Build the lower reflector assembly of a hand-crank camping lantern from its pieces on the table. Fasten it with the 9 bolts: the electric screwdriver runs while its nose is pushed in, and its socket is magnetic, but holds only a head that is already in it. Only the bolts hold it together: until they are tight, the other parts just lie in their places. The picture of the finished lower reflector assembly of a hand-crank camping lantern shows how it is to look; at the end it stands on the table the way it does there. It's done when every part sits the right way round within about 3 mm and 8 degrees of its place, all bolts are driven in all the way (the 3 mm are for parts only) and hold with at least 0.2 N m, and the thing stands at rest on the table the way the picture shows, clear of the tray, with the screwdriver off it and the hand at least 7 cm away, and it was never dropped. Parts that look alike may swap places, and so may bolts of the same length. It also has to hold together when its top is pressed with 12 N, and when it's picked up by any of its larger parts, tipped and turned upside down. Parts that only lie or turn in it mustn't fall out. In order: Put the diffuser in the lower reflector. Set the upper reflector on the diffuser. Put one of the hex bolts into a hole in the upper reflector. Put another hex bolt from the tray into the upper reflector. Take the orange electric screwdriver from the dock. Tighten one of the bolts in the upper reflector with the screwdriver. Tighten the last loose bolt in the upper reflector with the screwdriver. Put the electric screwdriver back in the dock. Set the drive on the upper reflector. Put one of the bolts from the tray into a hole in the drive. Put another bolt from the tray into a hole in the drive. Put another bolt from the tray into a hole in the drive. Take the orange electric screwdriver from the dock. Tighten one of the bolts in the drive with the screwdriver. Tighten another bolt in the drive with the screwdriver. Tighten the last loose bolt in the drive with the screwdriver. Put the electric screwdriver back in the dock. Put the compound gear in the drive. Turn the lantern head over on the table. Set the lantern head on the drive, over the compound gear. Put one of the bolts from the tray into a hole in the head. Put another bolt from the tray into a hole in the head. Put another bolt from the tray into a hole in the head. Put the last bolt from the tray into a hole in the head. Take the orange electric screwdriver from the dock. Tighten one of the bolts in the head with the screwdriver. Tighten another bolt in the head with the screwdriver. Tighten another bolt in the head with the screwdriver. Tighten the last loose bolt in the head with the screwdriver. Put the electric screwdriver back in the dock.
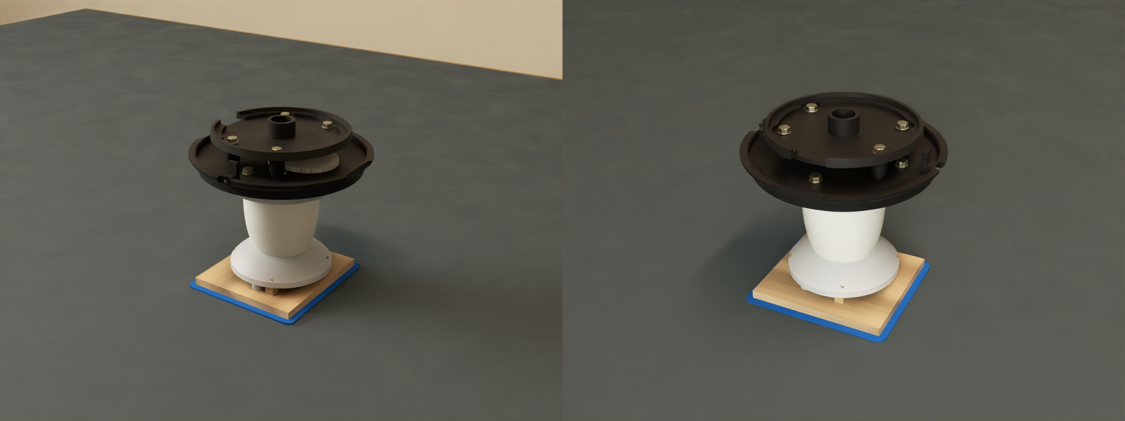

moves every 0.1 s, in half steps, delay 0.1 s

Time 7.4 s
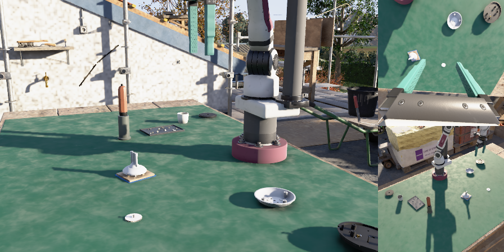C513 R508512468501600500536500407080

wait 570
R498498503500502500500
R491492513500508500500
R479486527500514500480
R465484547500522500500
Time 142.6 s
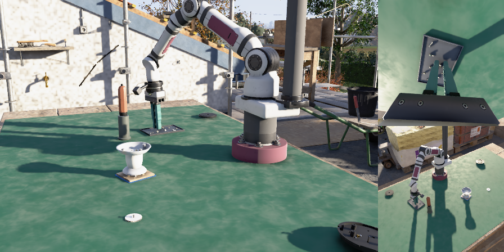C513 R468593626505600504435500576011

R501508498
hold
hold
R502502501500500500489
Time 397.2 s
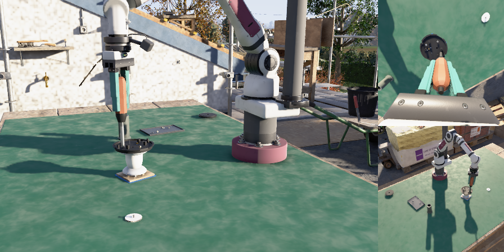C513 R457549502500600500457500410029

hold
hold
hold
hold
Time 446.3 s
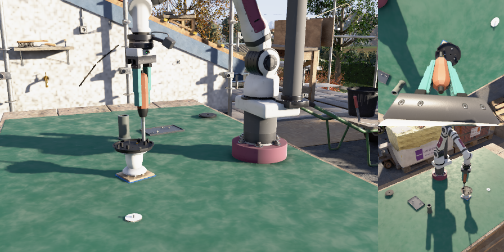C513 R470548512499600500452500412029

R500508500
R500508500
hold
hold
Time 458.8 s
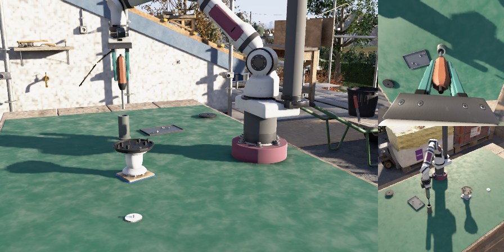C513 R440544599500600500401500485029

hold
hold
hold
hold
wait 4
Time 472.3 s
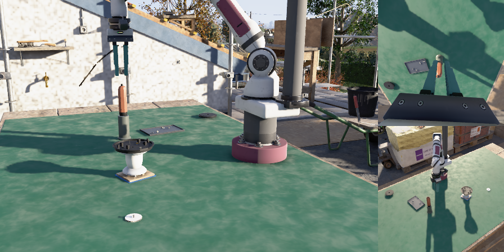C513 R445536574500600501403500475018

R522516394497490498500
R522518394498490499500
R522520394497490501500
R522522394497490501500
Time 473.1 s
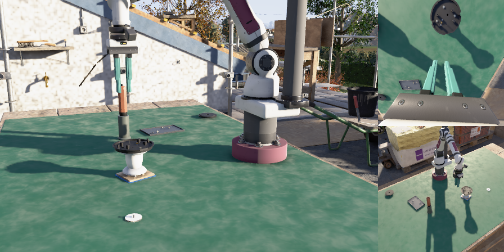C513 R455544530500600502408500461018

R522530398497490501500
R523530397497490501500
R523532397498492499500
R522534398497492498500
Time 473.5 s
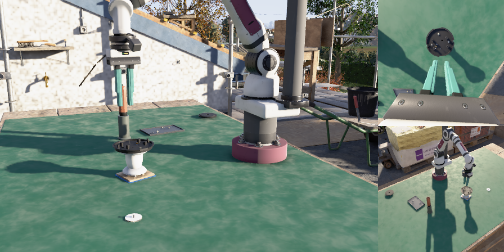C513 R459550509500600501411500454018

R520536397496490499500
R522536398497490501500
R522540401497490501500
R522542401497490501500
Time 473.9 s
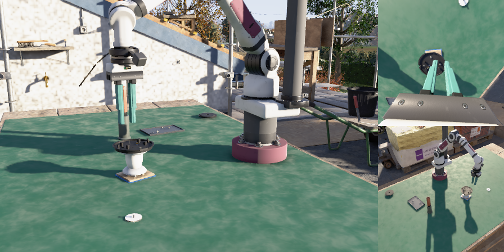C513 R464557488500600501414501449018

R521544403497490501500
R520548404497490501500
R519552406496490499500
R519556406496490499500
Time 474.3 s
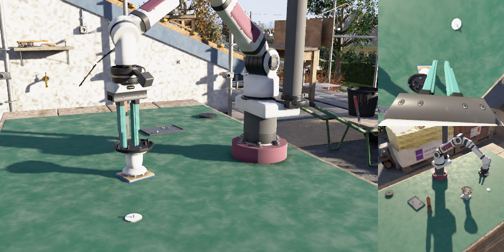C513 R468567468500600501418501443018

R517564412497492501500
R517570419497492501500
R515572433497492501500
R511570449496492502500
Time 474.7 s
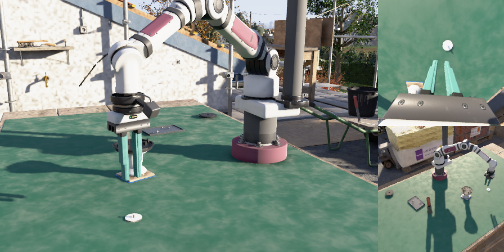C513 R472580450501600501422502438018

R505558467496494502500
R501542481
R498524492
R499512497
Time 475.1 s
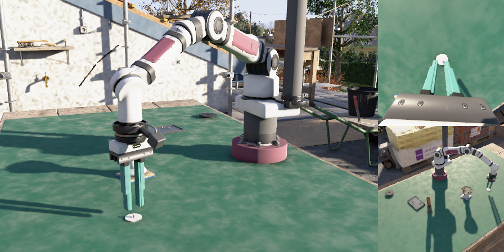C513 R473591444500600501424501435018

hold
hold
hold
hold
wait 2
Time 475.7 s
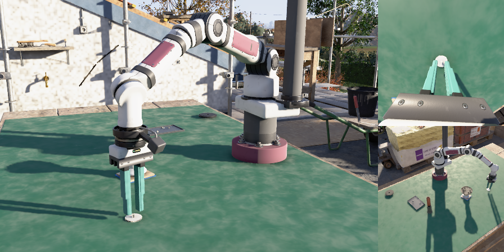C513 R472592444500600500424500435018

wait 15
R500502500
R500506500
R498510499
R498512499
R500510500
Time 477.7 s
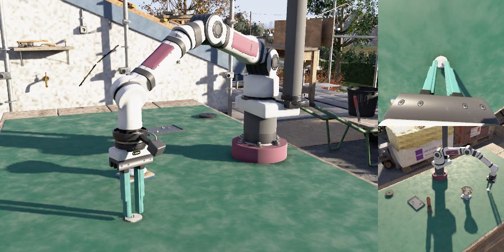C513 R472594444500600500424500435018

R500506500
hold
hold
R500498500500498500482
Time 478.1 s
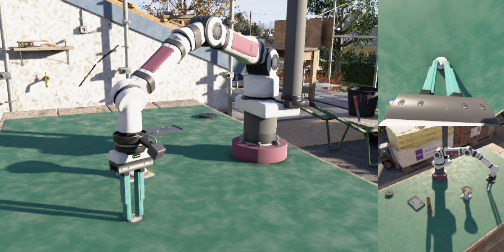C513 R472594444500600500424500435018

hold
R500500500500500500500
hold
hold
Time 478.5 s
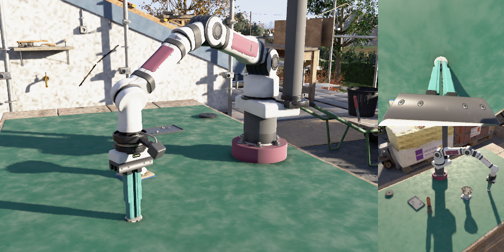C513 R472594444500600500424500435004

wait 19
R500500500
R500494500
R501484503
R499466509500502500500
R496450519500506500500
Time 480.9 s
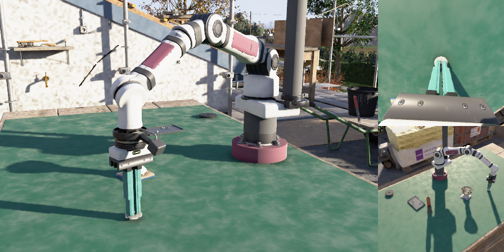C513 R472591445500600499424499435004

R492434536501510498500
R491426552501514498500
R490428568503516499500
R488434581503518499500
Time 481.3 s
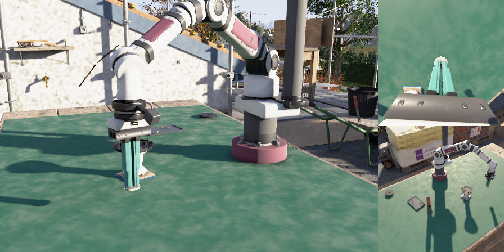C513 R470576455499600499418499442004

R484444591503518499500
R483452595503518499500
R482460600504520498500
R483466602504520498500
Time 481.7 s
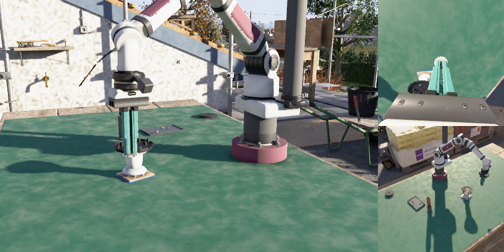C513 R467565474499600499411499454004

R481474606503520499500
R478482606503522499500
R480494603503522499500
R482508597503520499500
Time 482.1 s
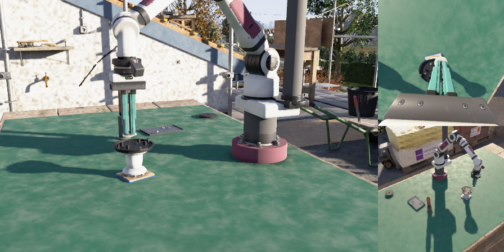C513 R463561496500600499405499468004

R485524582503518499500
R487532564503516499500
R493530539504510501500
R496522519502506501500
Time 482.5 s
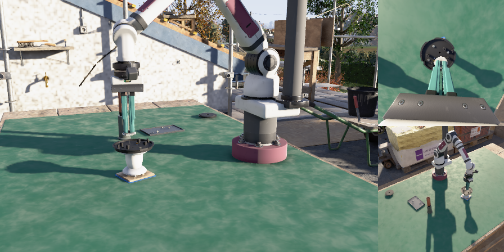C513 R460567510500600500402500479004

R498514506
hold
R500502500
hold
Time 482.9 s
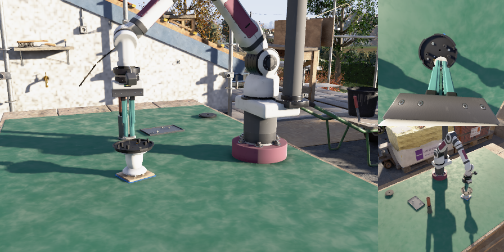C513 R460569511500600500402500480004

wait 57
R500500500502500501500
R500502500
R500504500500502500500
R500506500
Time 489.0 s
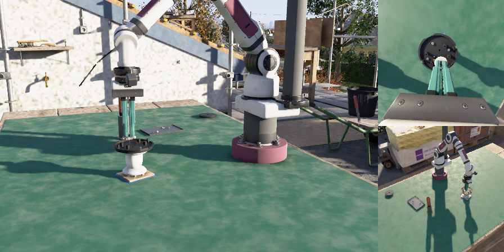C513 R460569511499600500402499480004

R500506500500502500500
R500506500500502500500
R500506500500504500500
R502506501
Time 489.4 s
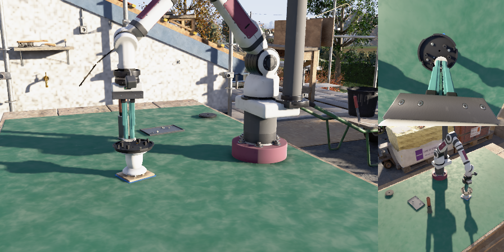C513 R460570511499600500402499482004

R502506501
R500508500
R498508499
R498506499
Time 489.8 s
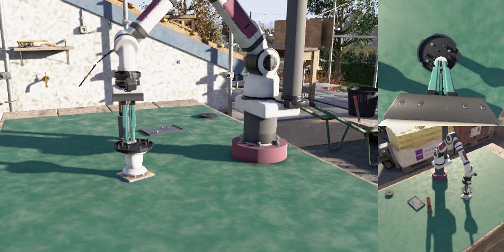C513 R460572511499600500401499483004

R500506500
hold
hold
R500500500500498500500
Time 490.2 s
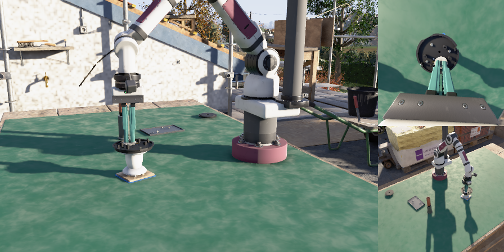C513 R460573511499600500402499483004

hold
R500500500500498500500
R500500500500498500500
R500500500500498500500
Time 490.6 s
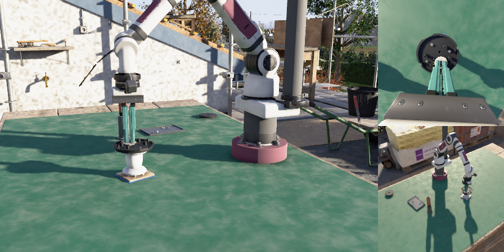C513 R460573511499600500402499481004

hold
R500502500
hold
R500502500500502500500
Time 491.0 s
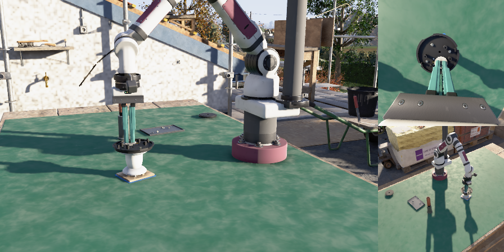C513 R460573511499600500402499481004

hold
hold
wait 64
R500500500500500500515
R500500500500500500508
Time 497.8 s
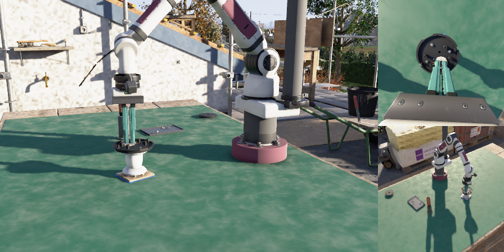C513 R460573511499600500402499481004

hold
hold
hold
hold
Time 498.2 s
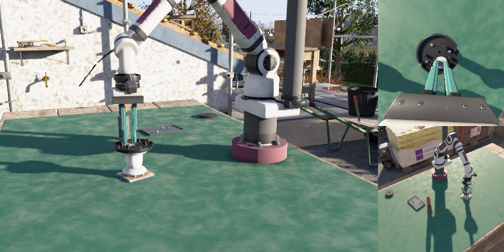C513 R460573511499600500402499481012

hold
R500494500
R500486500
R503472507502502501500
R506462519502506501500
R510456541502512501500
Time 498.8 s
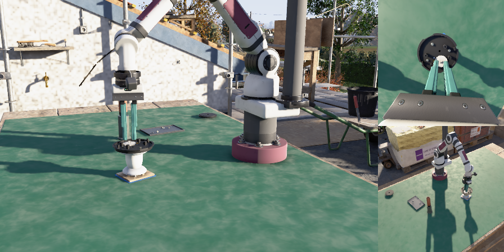C513 R461569512499600501402499482012

R518458561504516501540
R525468580506518502540
R529480595508520503540
R532488602508522503540
